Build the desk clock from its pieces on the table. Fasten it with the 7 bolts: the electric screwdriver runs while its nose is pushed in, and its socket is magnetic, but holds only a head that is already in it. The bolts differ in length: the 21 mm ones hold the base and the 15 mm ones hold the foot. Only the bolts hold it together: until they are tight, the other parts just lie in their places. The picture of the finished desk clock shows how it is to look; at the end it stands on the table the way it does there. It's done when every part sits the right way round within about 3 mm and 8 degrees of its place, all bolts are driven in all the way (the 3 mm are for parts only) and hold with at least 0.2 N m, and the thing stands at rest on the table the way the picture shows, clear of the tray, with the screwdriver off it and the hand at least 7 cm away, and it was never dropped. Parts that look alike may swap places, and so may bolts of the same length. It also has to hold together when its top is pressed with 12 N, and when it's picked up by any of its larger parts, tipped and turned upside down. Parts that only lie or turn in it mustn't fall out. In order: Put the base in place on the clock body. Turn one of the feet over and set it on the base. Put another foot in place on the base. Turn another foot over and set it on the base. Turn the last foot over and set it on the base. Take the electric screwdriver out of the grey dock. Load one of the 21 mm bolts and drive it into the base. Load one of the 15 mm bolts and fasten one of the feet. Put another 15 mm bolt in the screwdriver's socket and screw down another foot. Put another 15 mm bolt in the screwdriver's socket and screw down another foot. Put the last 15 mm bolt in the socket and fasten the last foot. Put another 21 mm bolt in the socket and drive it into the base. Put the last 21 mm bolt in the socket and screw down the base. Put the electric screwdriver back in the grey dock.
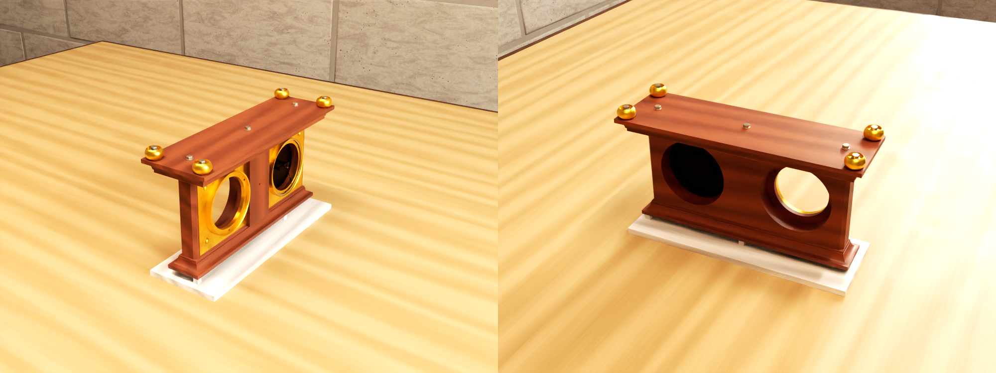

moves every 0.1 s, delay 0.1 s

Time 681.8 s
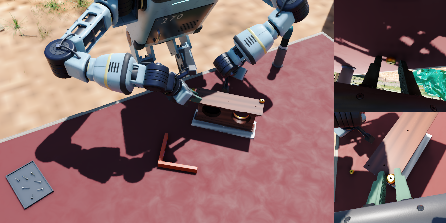C549 R526710451563571531544500410016e418672457 L575741517538571559417499555024e610659514

hold
hold
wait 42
R500500500500500500515
R500500500500500500513
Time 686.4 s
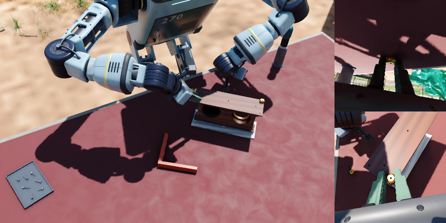C549 R526710451563571531544500410017e418672457 L575741517538571559417499555017e610659514

hold
hold
R500499500 L500499500
R498495499 L500495500
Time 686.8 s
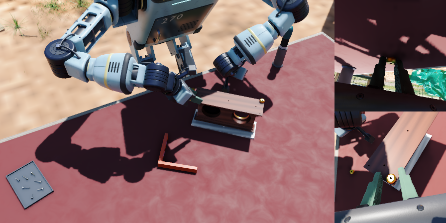C549 R526710451563571531544500410029e418672457 L575741517538571559417499555017e610659514

R495490498 L500490499
R493483496503503501500 L499482497498499502500
R492478495507507502504 L497475493495498504500
R497479495514514504500 L493473484489496508500
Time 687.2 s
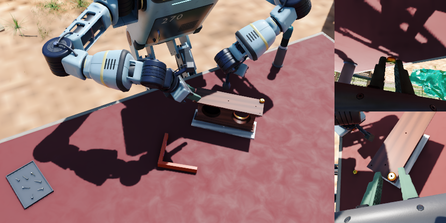C549 R524704449564570532541504409029e417670458 L574735516536574557416499555017e612656515

R503482496521521506500 L490474477485494512500
R507486497526524507500 L489476472483493515500e520480519
R509487498528524507500e504493498 L488478468481492516500
R509488499528523507500 L487480467481492517500
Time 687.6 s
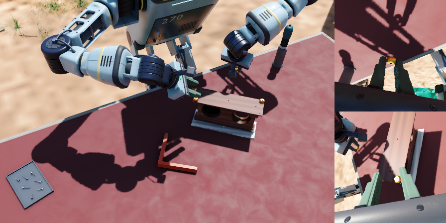C549 R525697448567566534510537408033e417668457 L570724506517590540412495547017e619646522

R510488497528524508500 L486481465481491518500
R510492498529523509500 L485483466483491518500
R511489498529523508500 L485480465483491519500
R511490499530522508500 L485480464483491519500
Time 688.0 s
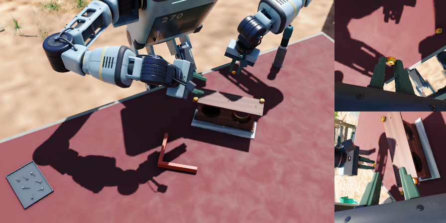C549 R530691447572559536474571435033e419665456 L564715490487598514409483538017e627644530

R511491499530521509500 L486480465483491520500
R512491499530520509500e507492496 L486480465484491521500
R513492500530520509500 L486479464484491521500e512515511
R513494500527518508500 L486478466485492521500
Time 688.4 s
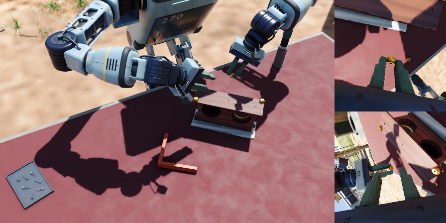C549 R535688446576553538449585484033e422663455 L558707475458590486412464532017e634649536

R512495500524515507500 L487478467485493522500
R513501503518510506500 L488482470487493521500
R515503505511506503500 L490483473489494519500e504518503
R512505505506503501500 L492486479491495515500
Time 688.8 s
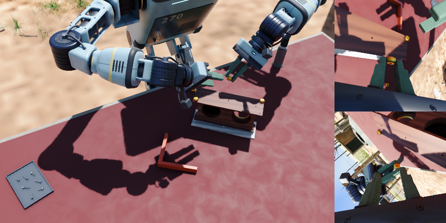C549 R541686447578548539441578522033e425661453 L552697461436568464423445533017e637657539

R508505504 L494490485493496512500
R504502502 L495492490495498509500
L497496493497499506500
hold
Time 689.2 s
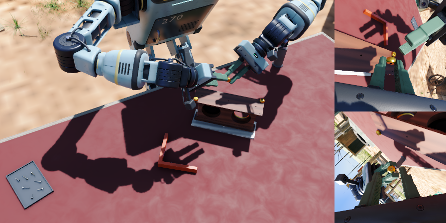C549 R544688449579547540441577525033e428662452 L550693455428553455431437535017e638663539

hold
L499500501499500500500
hold
L500500500
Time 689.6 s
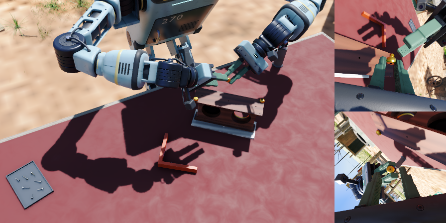C549 R544688449579547540441577525033e428662452 L549692454428551454432436536017e638664539

hold
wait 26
R501500500
R503502501
R506504501
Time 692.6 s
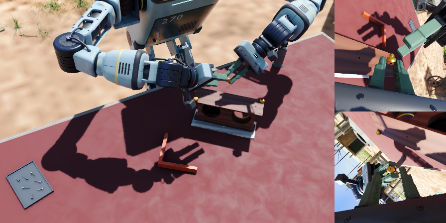C549 R544688449579547540441577525033e428662452 L549692454428551454432436536017e638664539

R509505503
R511506504
R509505504
R507504503
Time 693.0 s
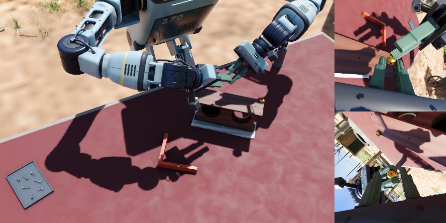C549 R548690450579547540441577525033e431663451 L550692454428551454432436536017e638664539

R505503503 L500500500
R504503502
R503502501
hold
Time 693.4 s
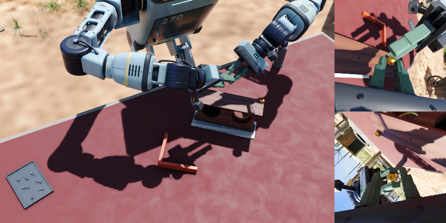C549 R550692451579547540441577525033e433663451 L549692454428551454432436536017e638664539

R501501500
R500501500500500500466
R500500500
hold
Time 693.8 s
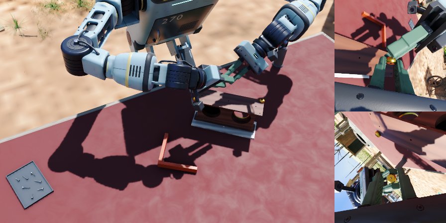C549 R551692451579547540441577525020e433663451 L550692454428551454432436536017e638664539

hold
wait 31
L500500500500500500515
hold
hold
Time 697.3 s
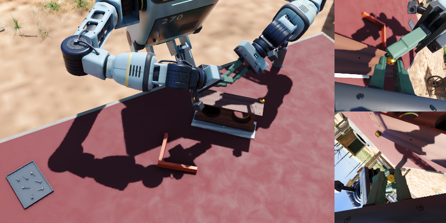C549 R551692451579547540441577525017e433663451 L550692454428551454432436536022e638664539

hold
R499500500
R496498499 L503498502
R492495497499500500500 L508495505
R486494496493497498500 L515489509
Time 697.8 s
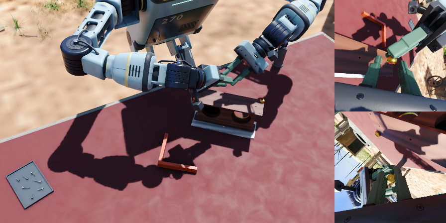C549 R550692451579547540441577525017e433663451 L550692454428551454432436536032e638664540

R482496497486492496500 L521485514
R480499500480487494500 L528484520
R480501502475484493500 L535484524e517496535
R481503504472482492500 L539485528
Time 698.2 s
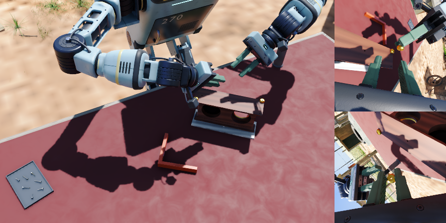C549 R543690450577550539444583503017e427663453 L559686461428551454432436536032e644663549

R483504505471481491500 L539487530
R483506506471480491500 L539491531
R484505506471480492500 L538492531e510499542
R484506506472479492500e489500505 L535493528
